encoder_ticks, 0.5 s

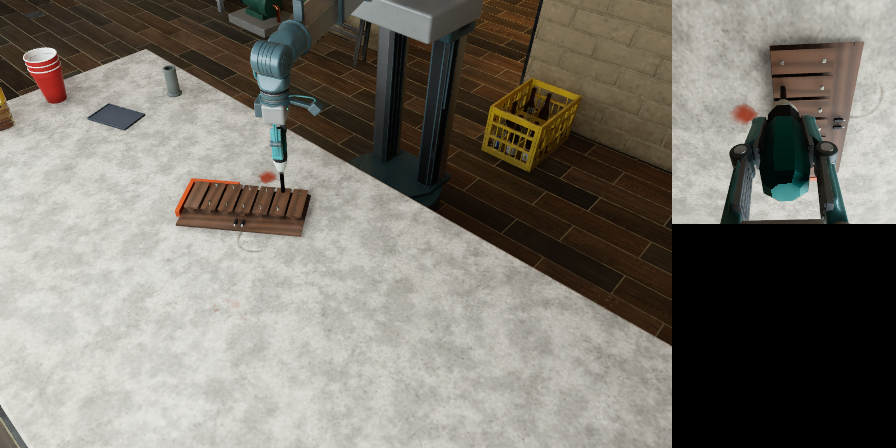R joints -19 88 152 152 0 -87 73, 770 253 160, 1 1 -100, 80 60 1, 33. Torso joints 685. Base. Camera 1465 1122 936, -52 -51 -68, -70 72 0
1827,3047,152,152,2049,1055,2875,33,685,0,0,2048

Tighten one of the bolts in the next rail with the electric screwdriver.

1827,3040,153,153,2049,1059,2875,15,684,0,0,2048
